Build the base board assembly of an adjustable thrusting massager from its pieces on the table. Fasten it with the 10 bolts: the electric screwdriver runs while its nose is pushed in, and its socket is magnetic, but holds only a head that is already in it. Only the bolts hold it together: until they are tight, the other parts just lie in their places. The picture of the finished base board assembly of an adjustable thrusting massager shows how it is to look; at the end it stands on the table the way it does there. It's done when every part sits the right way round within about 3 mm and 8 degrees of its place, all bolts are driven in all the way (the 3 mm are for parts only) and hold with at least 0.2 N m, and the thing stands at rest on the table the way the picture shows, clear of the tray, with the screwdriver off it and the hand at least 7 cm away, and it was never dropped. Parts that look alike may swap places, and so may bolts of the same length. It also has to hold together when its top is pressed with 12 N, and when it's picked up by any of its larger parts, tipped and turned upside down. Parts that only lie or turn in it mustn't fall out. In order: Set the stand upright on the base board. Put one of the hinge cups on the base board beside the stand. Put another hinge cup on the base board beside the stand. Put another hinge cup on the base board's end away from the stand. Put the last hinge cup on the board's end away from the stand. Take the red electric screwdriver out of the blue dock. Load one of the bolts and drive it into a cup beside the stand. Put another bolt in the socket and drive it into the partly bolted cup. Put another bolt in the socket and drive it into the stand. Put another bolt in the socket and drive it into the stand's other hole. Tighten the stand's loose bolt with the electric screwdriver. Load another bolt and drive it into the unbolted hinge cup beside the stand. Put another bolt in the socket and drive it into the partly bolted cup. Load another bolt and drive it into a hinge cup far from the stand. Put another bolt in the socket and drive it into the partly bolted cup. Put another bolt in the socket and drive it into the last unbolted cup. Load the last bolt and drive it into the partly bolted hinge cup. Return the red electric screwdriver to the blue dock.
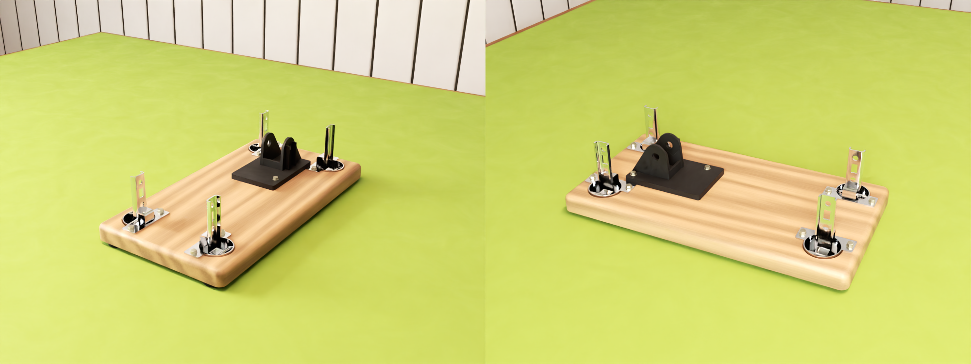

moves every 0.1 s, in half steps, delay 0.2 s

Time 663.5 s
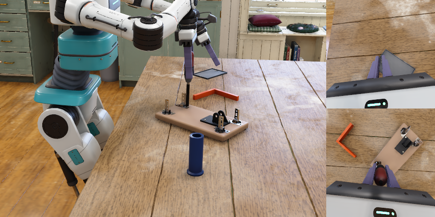C521 R524616634504600500482501402033e490565566 L570645773546589498496500400011e467569798

hold
hold
hold
hold
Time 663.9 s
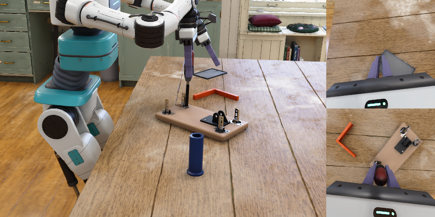C521 R524615634503600499482500402033e491563566 L570645773545589498496500400011e467570798

hold
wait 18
R494498500
hold
hold
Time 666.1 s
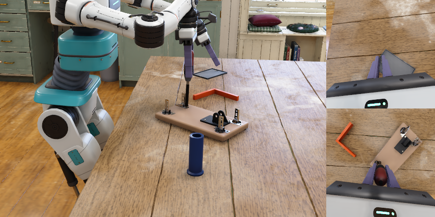C521 R524615634503600499482500402033e491563566 L570645773546589498496500400011e467570798

R497502503
R496502501
R494502500
hold
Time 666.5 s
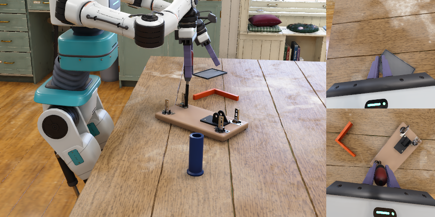C521 R523615633503600498482499402033e491563566 L570645773546589498496500400011e467570798

hold
R498502501
R501500502
R501500504
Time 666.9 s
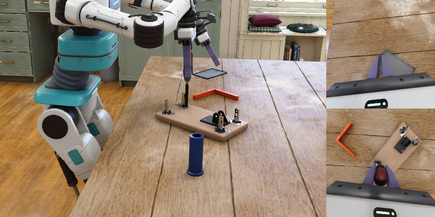C521 R523615633503600499482499402033e490563566 L570645773546589498496500400011e467570798

R501500504
R501500504
hold
R498498501
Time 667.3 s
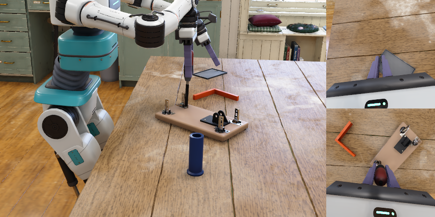C521 R523615634502600498482499402033e491563567 L570645773546589498496500400011e467570798

R496498499
hold
hold
hold
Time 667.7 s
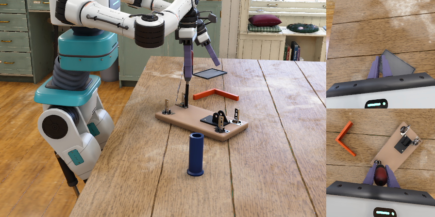C521 R523615634502600499482499402033e491563567 L570645773546589498496500400011e467570798

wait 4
R500502500
R502508499
R502512499
hold
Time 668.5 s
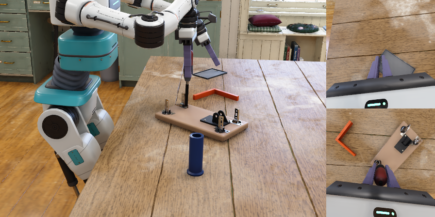C521 R523615634501600499482499402033e491563567 L570645773546589498496500400011e467570798

R500508500500500500500
R499510498
hold
hold
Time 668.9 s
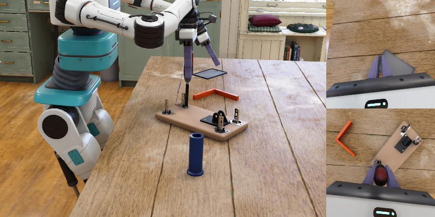C521 R523615634501600499482499402033e491564567 L570645773546589498496500400011e467570798

R500510500
hold
hold
hold
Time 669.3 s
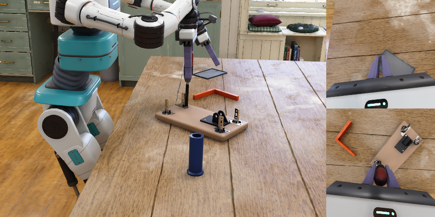C521 R523616634501600499482499402033e491564567 L570645773546589498496500400011e467570798

R499510498
hold
hold
R500512500
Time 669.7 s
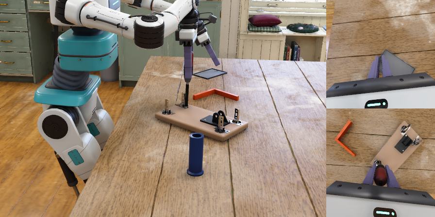C521 R523616634501600499482500402033e491564567 L570645773546589498496500400011e467570798

hold
hold
R499510498
hold
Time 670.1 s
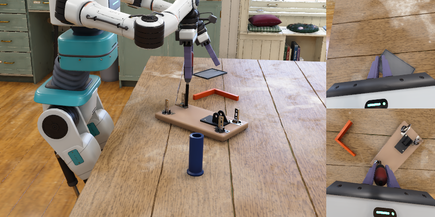C521 R523616634501600499482499402033e491564567 L570645773546589498496500400011e467570798

hold
hold
R500512500
hold
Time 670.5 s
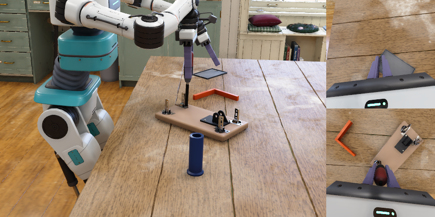C521 R523616634501600499482500402033e491564567 L570645773546589498496500400011e467570798

hold
R499510498
hold
hold
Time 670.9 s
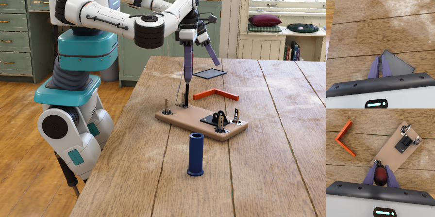C521 R523616634501600499482499402033e491564567 L570645773546589498496500400011e467570798

hold
R500512500
hold
hold
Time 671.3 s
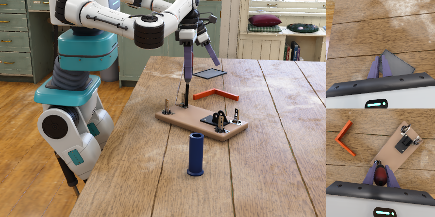C521 R523616634501600499482500402033e491564567 L570645773546589498496500400011e467570798

R499510498
hold
hold
hold
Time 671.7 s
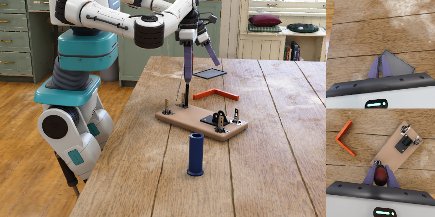C521 R523616634501600499482500402033e491564567 L570645773546589498496500400011e467570798

R500512500
hold
hold
hold
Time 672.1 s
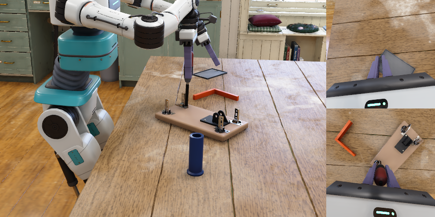C521 R523616634501600499482499402033e491564567 L570645773546589498496500400011e467570798

R499510498
hold
hold
hold
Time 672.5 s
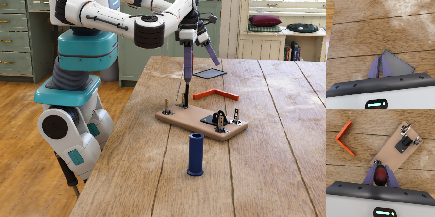C521 R523616634501600499482499402033e491564567 L570645773546589498496500400011e467570798

hold
hold
Re497530505
hold
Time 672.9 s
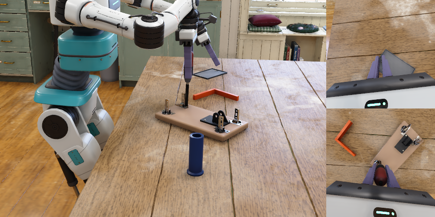C521 R523616634501600499482500402033e491564567 L570645773546589498496500400011e467570798

hold
hold
hold
hold
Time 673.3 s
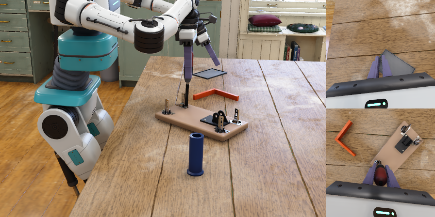C521 R523616634501600499482499402033e491567567 L570645773546589498496500400011e467570798

R499512498
hold
hold
R499510498
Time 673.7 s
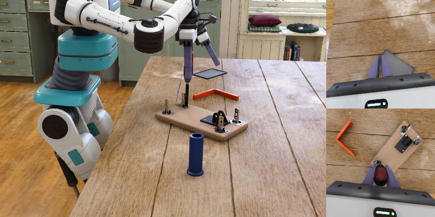C521 R523616634501600499482500402033e491567567 L570645773546589498496500400011e467570798

hold
hold
hold
hold
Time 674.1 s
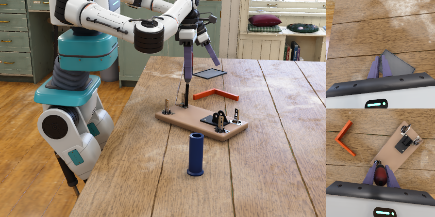C521 R523616634501600499482500402033e491567567 L570645773546589498496500400011e467570798

R500512500
hold
hold
hold
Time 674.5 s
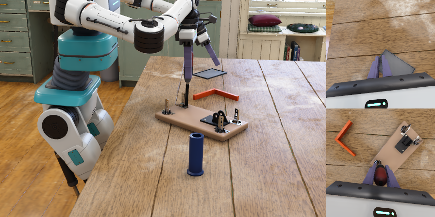C521 R523616634501600499482499402033e491567567 L570645773546589498496500400011e467570798

hold
hold
hold
hold
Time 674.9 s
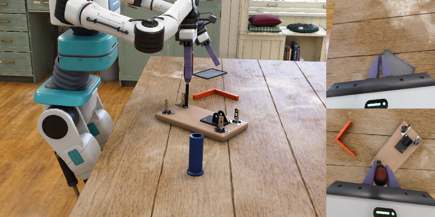C521 R523616634501600499482499402033e491567568 L570645773546589498496500400011e467570798

R499508498
R497500497
R495494497e496488491
hold
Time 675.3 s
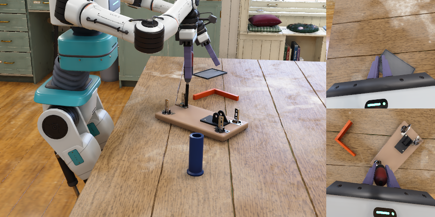C521 R523616634501600499482499402033e491567568 L570645773546589498496500400011e467570798

R498500499500500500500
hold
hold
hold
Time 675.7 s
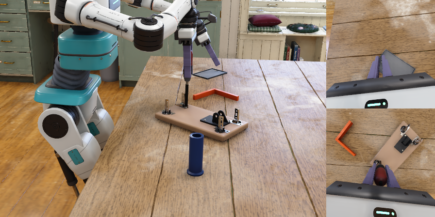C521 R522615633502600500482500402033e490566566 L570645773546589498496500400011e467569798

hold
hold
hold
hold
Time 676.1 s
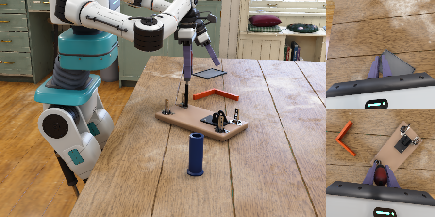C521 R522615633502600500482500402033e490566566 L570645773546589498496500400011e467569798

hold
hold
hold
hold
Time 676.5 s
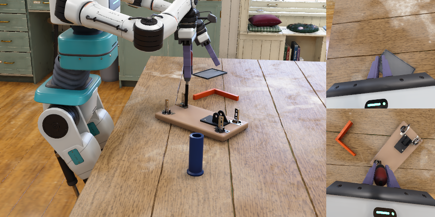C521 R522615633502600500482500402033e490566566 L570645773546589498496500400011e467569798

hold
hold
hold
hold
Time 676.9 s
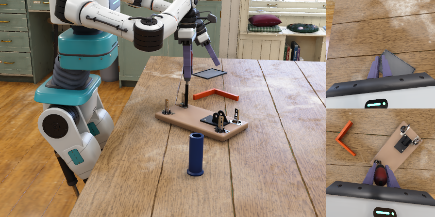C521 R522615633502600500482500402033e490566566 L570645773546589498496500400011e467569798

hold
hold
hold
hold
